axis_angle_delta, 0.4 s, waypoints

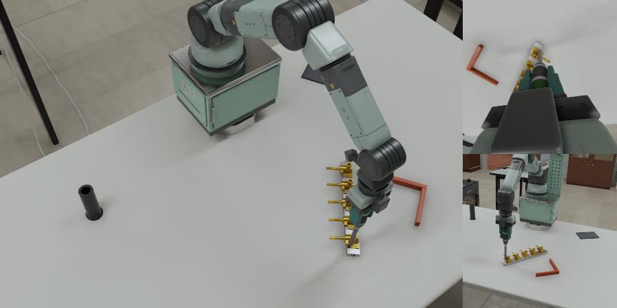R 588 -14 176, 0 0 -100, 0 -100 0, 32. Camera 962 -648 1276, -50 35 -79, 57 82 0

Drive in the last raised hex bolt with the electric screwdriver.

position: 0.0 0.0 -0.2; gripper: 2.2
